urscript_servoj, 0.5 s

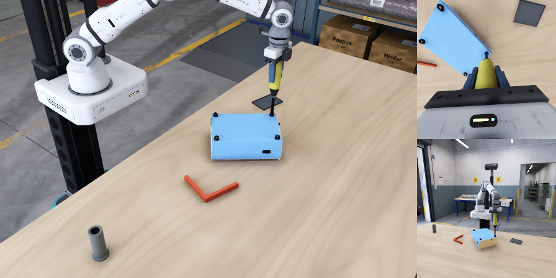R joints -35 49 61 0 69 33, 623 394 256, 0 -1 -100, -4 100 -1, 38. Torso joints 532. Base. Camera 1318 -759 978, -53 60 -60, 75 66 0
servoj([-0.6121, 0.8604, 1.0725, -0.0022, 1.2082, 0.5693])
rq_move(168)
set_torso([0.532])
set_base([0.000, 0.000, 0.0000])

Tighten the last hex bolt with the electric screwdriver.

servoj([-0.6070, 0.8486, 1.0601, 0.0040, 1.2330, 0.5620])
rq_move(191)
set_base([0.000, 0.000, 0.0001])
